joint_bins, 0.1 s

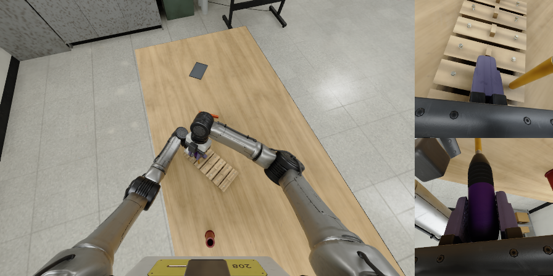R joints 44 10 -64 92 68 -100 106, 394 52 978, -36 20 -91, -56 -83 4, 32. L joints 26 3 -28 50 76 -96 67, 422 19 822, -53 -73 -43, -81 59 -1, 0. Torso joints 490. Base. Head 0 69. Camera 217 0 1614, 37 0 -93, 0 -100 0

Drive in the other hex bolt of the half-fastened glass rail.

128 128 128 128 128 128 128 1 128 128 128 128 128 128 128 0 128 128 128 128 128 128
